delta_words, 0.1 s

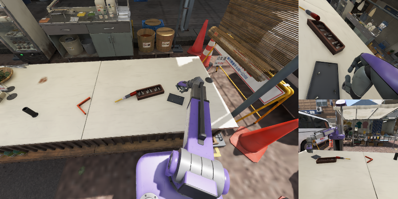R 273 811 685, -5 100 0, -57 -3 82, 0, tips 17 36 104, 19 59 104, 6 37 87, -8 31 78, -18 32 70. Base. Head -5 54. Camera 1653, 0 81 59, 100 0 0

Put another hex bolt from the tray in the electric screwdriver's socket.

R right 35 down 13 away 2 tipright 2t500500500i500501500m500500500r500500500l500500501 B500500500
